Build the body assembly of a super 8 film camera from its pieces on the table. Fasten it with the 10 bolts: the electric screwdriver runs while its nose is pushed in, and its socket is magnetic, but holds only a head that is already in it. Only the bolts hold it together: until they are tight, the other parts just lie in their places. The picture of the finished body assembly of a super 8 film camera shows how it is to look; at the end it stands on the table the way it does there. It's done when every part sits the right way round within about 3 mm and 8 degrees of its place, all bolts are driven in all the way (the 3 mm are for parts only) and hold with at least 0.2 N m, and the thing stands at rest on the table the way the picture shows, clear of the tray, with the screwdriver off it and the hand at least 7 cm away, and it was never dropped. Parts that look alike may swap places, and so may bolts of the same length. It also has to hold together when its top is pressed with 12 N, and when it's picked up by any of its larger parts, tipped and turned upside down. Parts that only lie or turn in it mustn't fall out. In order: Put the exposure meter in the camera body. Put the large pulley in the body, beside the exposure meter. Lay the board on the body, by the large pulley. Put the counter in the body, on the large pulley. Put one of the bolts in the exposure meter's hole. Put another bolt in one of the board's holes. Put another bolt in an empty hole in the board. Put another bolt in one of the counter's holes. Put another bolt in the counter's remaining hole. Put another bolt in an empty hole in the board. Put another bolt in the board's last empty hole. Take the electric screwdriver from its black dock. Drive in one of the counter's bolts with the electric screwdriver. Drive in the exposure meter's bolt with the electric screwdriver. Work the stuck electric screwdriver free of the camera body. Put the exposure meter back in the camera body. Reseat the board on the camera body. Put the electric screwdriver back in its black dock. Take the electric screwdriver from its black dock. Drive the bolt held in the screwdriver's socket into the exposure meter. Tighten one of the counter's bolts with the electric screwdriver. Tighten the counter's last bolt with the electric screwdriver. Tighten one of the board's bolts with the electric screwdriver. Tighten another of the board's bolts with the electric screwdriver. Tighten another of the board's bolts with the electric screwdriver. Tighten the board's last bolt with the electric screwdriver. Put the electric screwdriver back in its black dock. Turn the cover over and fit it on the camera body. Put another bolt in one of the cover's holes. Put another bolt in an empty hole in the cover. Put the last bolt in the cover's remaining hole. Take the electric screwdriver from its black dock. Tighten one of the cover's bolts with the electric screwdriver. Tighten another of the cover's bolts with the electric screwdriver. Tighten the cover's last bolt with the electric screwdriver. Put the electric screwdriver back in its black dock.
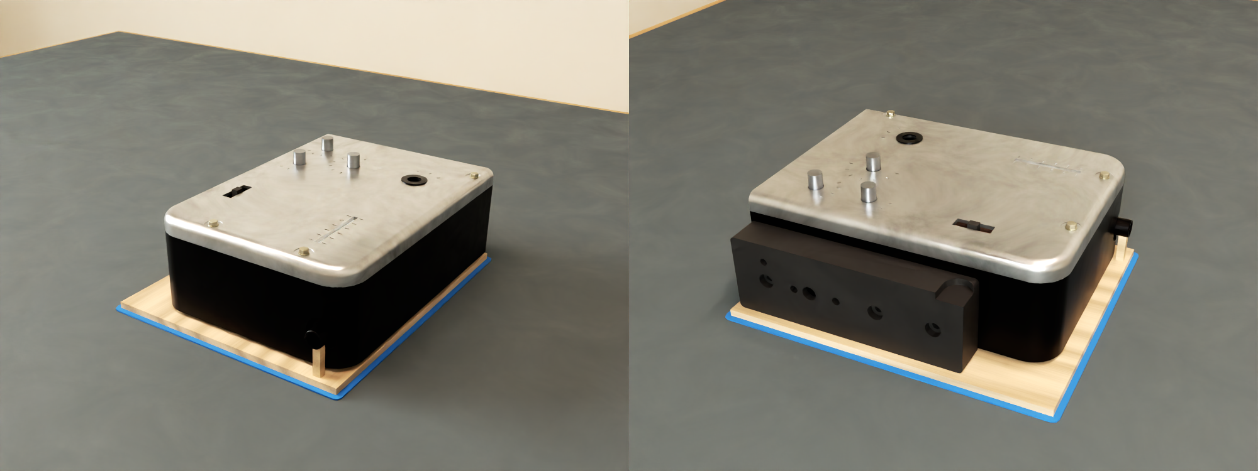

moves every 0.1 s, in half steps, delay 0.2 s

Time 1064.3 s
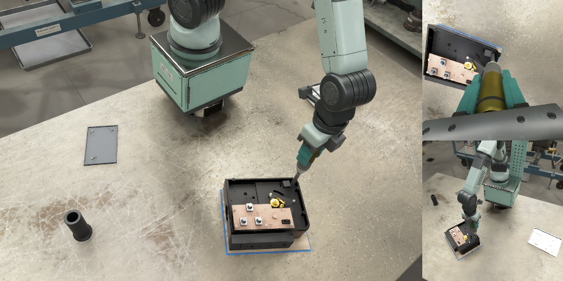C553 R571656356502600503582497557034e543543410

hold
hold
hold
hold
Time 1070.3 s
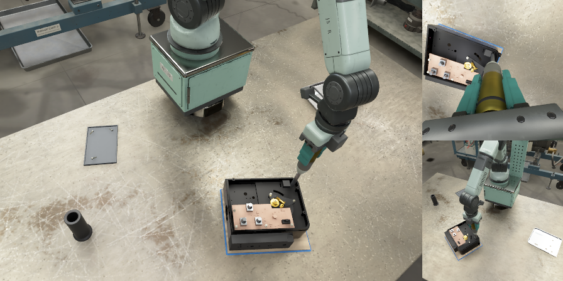C553 R572656356500600501582500557034e545544411

hold
hold
hold
hold
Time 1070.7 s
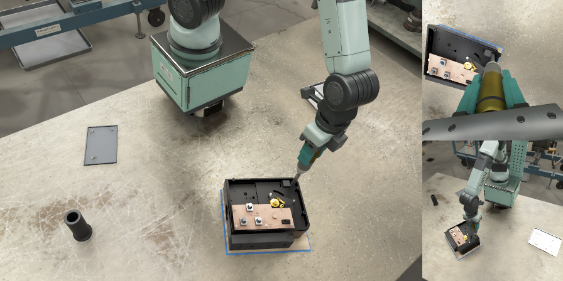C553 R572657356499600501582500557034e545544410

hold
hold
hold
hold
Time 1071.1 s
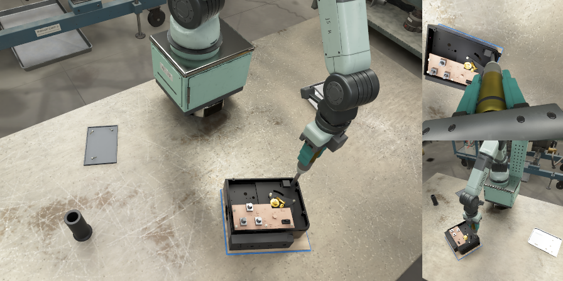C553 R572657356499600501582500557034e545544410

hold
hold
hold
hold
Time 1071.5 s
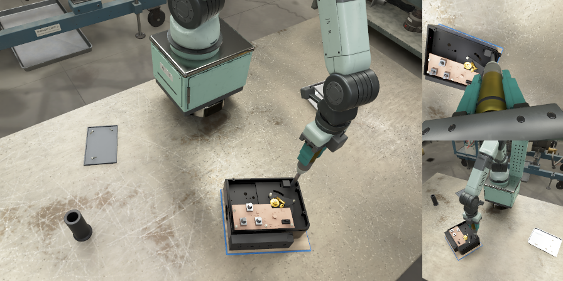C553 R572657356500600501582500557034e545544410

hold
hold
hold
hold
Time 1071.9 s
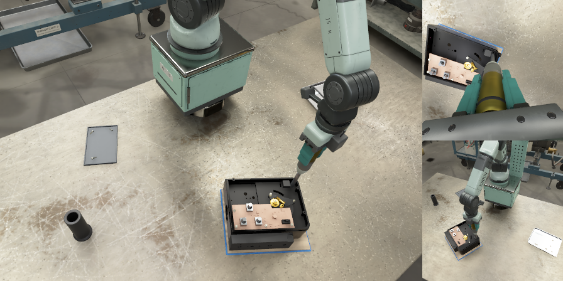C553 R572657356499600501582500557034e545544410

R502514503498500504500
R503514505496500505500
hold
R505514504496500505500
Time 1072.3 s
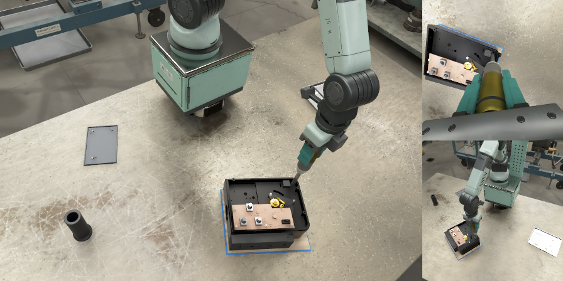C553 R572657356499600501582500557034e546544411

hold
R505514504496500505500
hold
hold
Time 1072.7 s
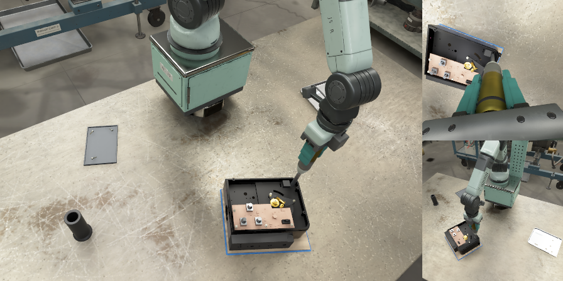C553 R572657356498600500582501557034e546544411

hold
hold
hold
hold
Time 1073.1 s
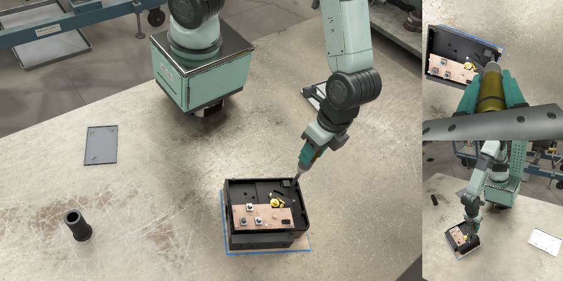C553 R572657357498600500582502557034e546544412

hold
hold
hold
hold
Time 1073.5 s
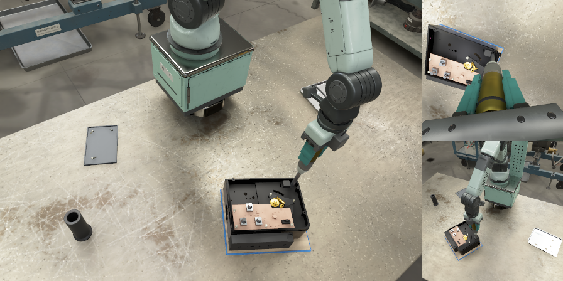C553 R572657357498600500582502557034e546544411

hold
hold
hold
hold
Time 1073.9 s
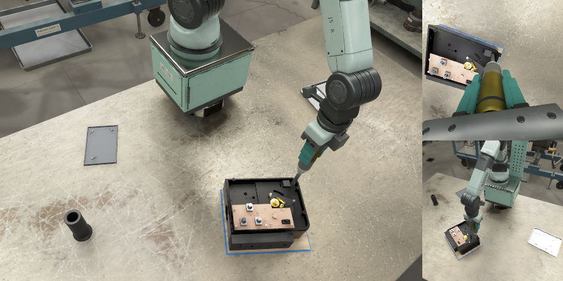C553 R572657357498600500582502557034e546544412

hold
hold
hold
hold
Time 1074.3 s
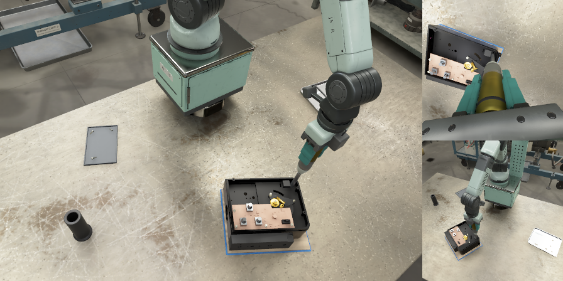C553 R572657357498600500582502557034e546544411

hold
hold
hold
R505514504
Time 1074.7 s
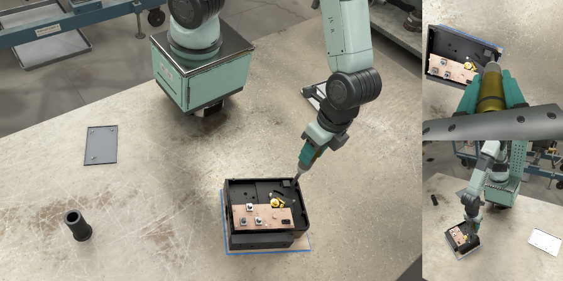C553 R572657357498600500582502557034e546544412

R505514504496500505500
R506514506494498506500
hold
hold
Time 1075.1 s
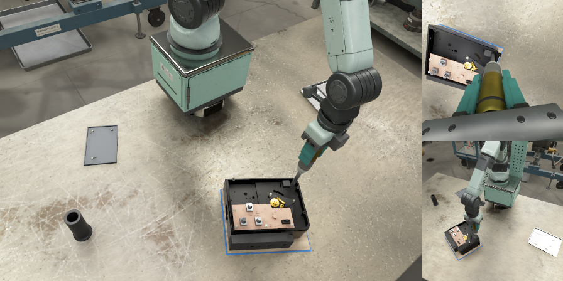C553 R572657357498600500582502557034e547544412

R505514504
R505514504496500505500
hold
hold
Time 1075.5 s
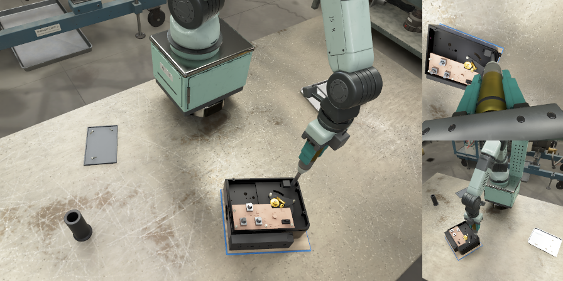C553 R572657357497600499582502557034e547544412

hold
hold
hold
hold
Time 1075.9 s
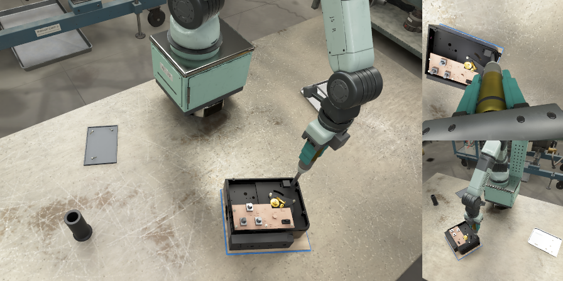C553 R572657357497600499582503557034e547544412

hold
hold
hold
hold
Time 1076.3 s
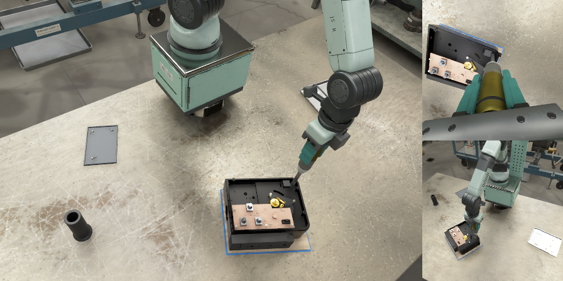C553 R572657357497600499582503557034e547544412

hold
hold
hold
hold
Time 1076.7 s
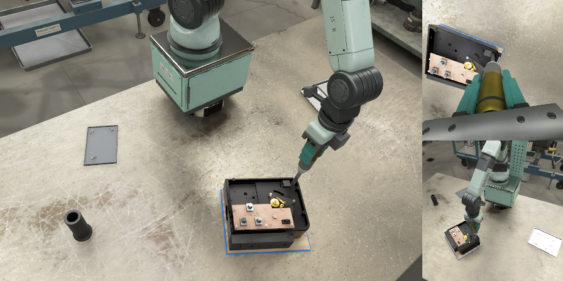C553 R573657357497600499582503557034e547544412

hold
hold
hold
hold
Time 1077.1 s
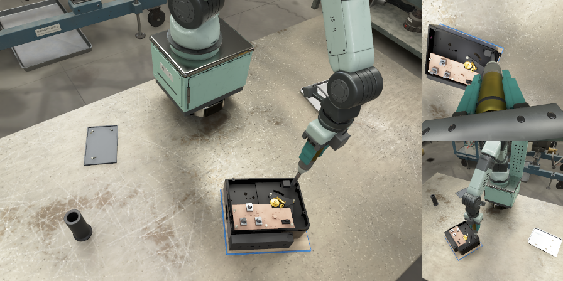C553 R573657357497600499582503557034e547544412

hold
hold
hold
hold
